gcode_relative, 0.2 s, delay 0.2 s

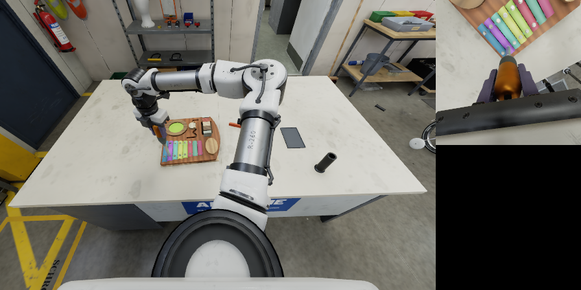R 684 236 199, 1 0 -100, -34 -94 0, 34. Base. Head 0 52. Camera 245 0 683, 62 0 -79, 0 -100 0

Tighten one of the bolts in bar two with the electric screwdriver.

G91 G1 X-0.1 Y0.3 Z-2.2 A0.0 B0.0 C0.0 S0.0
